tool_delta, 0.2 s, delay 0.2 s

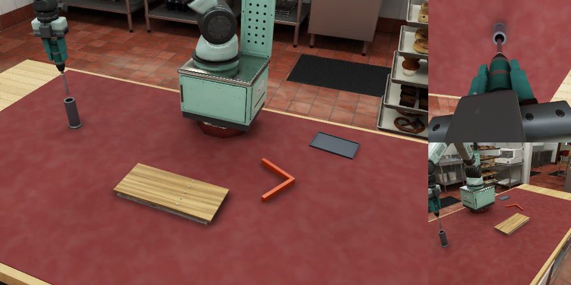R -517 536 1234, 1 100 0, -100 1 5, 32. Camera 811, 0 59 81, 100 1 0

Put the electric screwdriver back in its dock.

R501500518500500500468
